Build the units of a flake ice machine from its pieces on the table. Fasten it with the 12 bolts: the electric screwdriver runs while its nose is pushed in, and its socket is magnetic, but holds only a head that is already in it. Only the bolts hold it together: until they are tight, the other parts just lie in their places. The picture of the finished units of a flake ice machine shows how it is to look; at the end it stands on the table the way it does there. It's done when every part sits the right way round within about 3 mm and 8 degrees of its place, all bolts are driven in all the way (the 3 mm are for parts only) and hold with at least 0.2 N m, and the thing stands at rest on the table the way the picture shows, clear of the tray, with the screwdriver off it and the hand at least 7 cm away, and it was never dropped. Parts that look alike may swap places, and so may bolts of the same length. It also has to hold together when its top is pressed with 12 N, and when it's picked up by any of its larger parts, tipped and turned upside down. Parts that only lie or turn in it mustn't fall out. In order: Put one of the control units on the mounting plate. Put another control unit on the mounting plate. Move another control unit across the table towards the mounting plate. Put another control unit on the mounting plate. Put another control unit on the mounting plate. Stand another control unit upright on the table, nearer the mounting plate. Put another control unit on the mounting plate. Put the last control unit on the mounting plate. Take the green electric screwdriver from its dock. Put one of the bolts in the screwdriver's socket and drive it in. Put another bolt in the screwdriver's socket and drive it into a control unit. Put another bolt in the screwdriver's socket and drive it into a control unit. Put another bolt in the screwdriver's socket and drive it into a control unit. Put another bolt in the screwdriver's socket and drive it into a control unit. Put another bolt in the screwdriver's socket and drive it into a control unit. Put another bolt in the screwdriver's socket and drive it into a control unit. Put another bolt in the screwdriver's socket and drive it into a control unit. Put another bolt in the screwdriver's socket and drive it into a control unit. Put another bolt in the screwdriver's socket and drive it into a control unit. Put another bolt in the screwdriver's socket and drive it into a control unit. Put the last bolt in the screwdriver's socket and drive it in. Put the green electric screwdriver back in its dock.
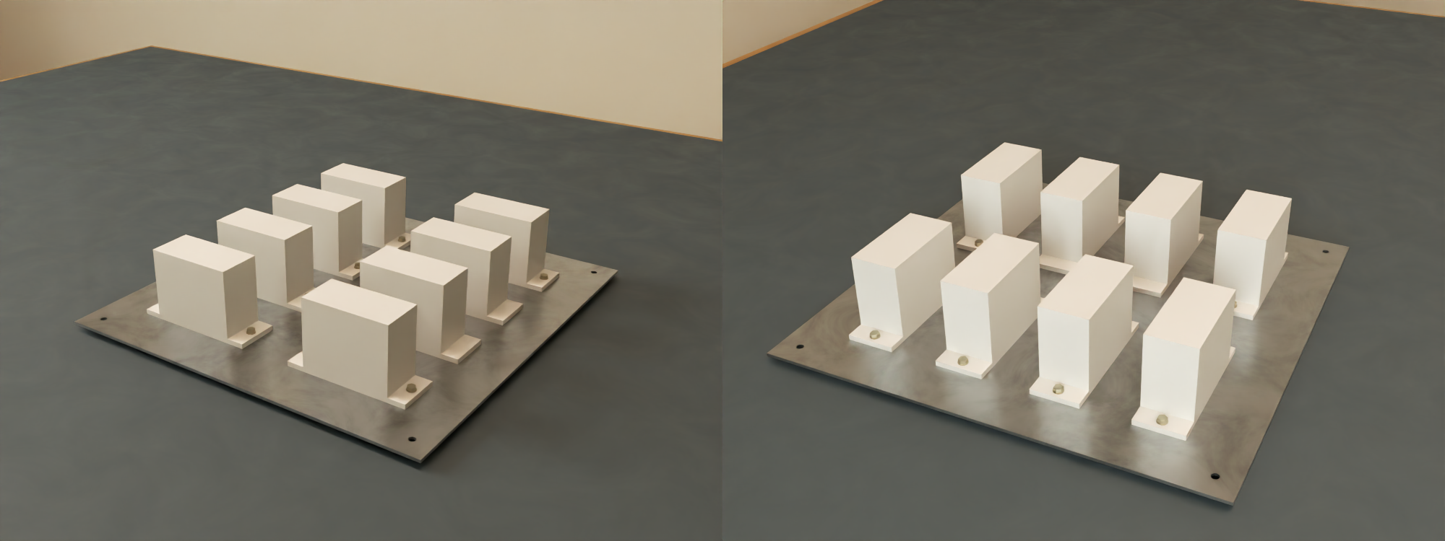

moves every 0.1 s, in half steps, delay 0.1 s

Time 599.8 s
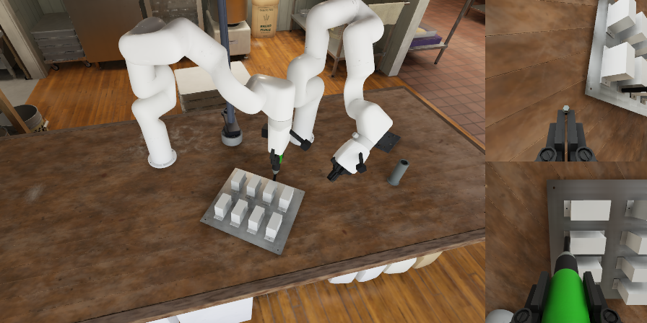C546 R531673421504600499458500409034e432580455 L585700421439569460421442521002e576577496

L443494446464548493500
L444496447462548494500
R497514500 L443496446458550495500
L441498447459548496500
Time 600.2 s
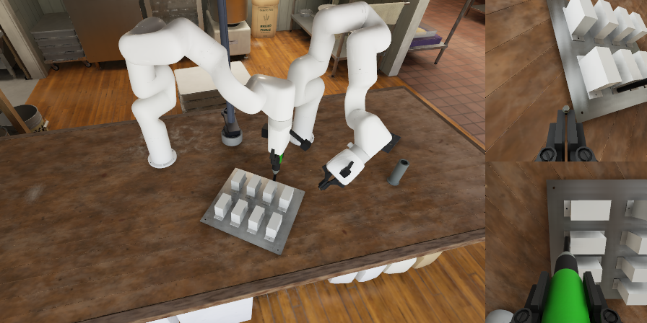C546 R531673421504600498458500409034e432580455 L573699409429562467434458562002e580578487

L437498445456548496500e529518452
L438496447458546497500
L449496454460540501500
R498514501 L461496462468534502500
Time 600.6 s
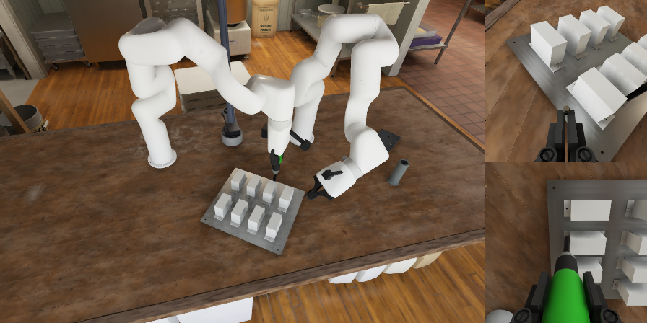C546 R531673421504600498458500409034e432580455 L560698397420555475461484591002e586582477

L467498470477526503500
L476496478484518502500
R497514500 L491498492491508502500
hold
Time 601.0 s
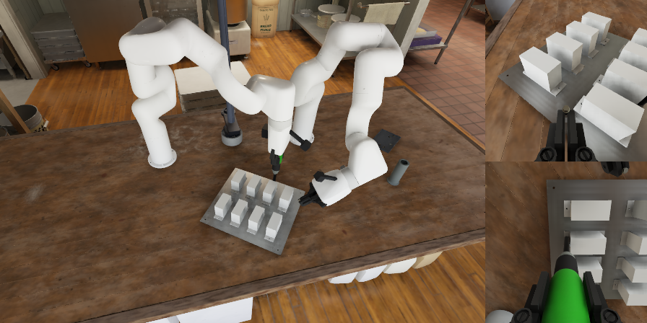C546 R531673421504600498458500409034e432580455 L554697392415550481478499598002e589586470

hold
hold
hold
hold
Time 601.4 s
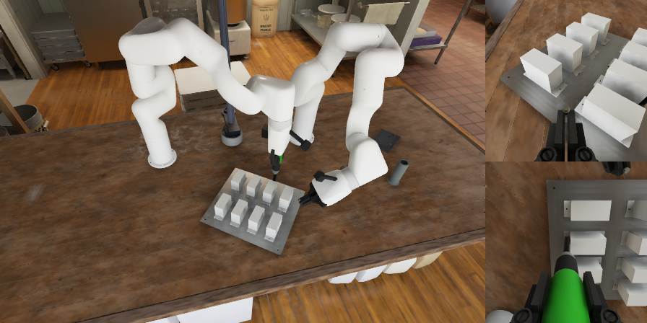C546 R531673421504600499458500409034e432580455 L554697392415550481478500598002e589586470

hold
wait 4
R497508500
R497498500
R498490501
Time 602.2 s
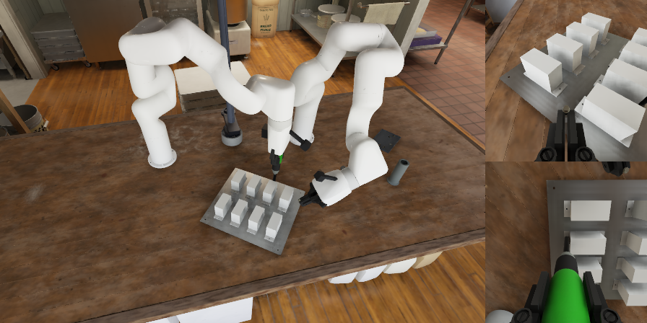C546 R531673421504600499458500409034e432580455 L554697392415550481478500598002e589586470

R498484501
R500474500
R502466499
R502470499
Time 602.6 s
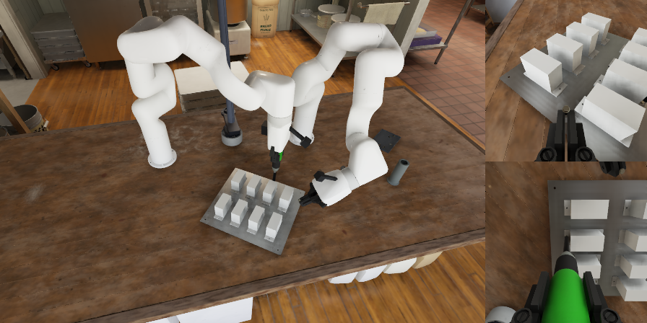C546 R531669421504600498458500409034e431580456 L554697392415550481478500598002e589586470

R499476498
R499482498
R502488499
hold
